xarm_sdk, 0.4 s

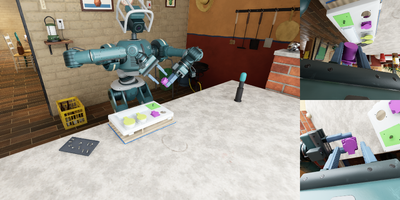R 470 -98 235, 40 58 -71, -26 -66 -70, 53. L 489 -68 202, -25 -65 -72, 88 -47 11, 33. Base. Camera 1170 -657 530, -74 51 -43, 57 82 -1
right.set_servo_cartesian([469.6, -97.8, 235.1, -135.2, -6.6, -27.9])
right.set_gripper_position(408)
left.set_servo_cartesian([489.2, -67.6, 201.5, 170.9, 43.2, 55.7])
left.set_gripper_position(251)
base.move(0.0, 0.0, 0.0)

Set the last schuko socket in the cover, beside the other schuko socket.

right.set_servo_cartesian([475.2, -91.9, 226.4, -135.1, -6.6, -28.1])
left.set_servo_cartesian([489.2, -67.7, 201.7, 170.9, 43.3, 55.6])
left.set_gripper_position(6)
base.move(0.0, -0.1, 0.0)
